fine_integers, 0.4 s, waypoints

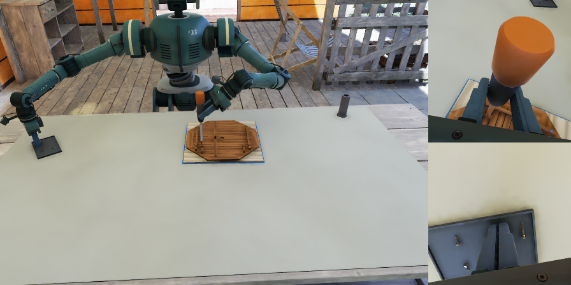R 397 -624 15, 0 0 -100, -83 -56 0, 2. L 478 87 177, 14 -79 -60, -98 -17 0, 29. Base. Camera 1610 95 793, -83 3 -55, 5 100 -1
39669,-62365,1505,27709,-14728,30,169,47836,8661,17747,18330,-15339,9108,2902,0,0,0

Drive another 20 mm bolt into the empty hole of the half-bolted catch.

39662,-62371,1500,27710,-14732,42,0,47766,8743,16969,18311,-15433,8984,12,0,-39,-1
